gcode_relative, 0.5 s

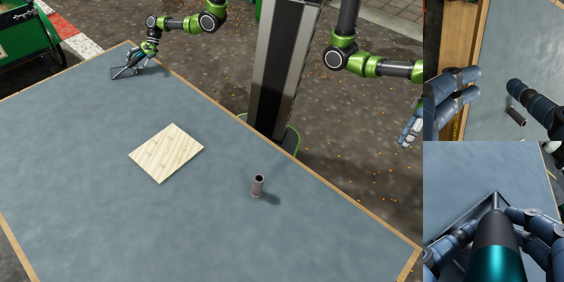R 243 -675 54, 75 -49 -44, -12 -76 64, 21, tips 0 -20 145, 12 19 146, -12 17 146. L 400 541 258, 54 -8 -84, 82 -15 55, 26, tips 0 22 146, 12 -21 147, -12 -21 147. Base. Camera 1194 251 992, -56 -28 -78, -44 90 0

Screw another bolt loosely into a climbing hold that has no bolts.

T1 G91 G1 X1.1 Y1.4 Z0.8 A34.1 B-13.9 C-22.4 S5.6
T2 G91 G1 X0.0 Y0.0 Z0.0 A0.0 B0.0 C0.0 S26.0
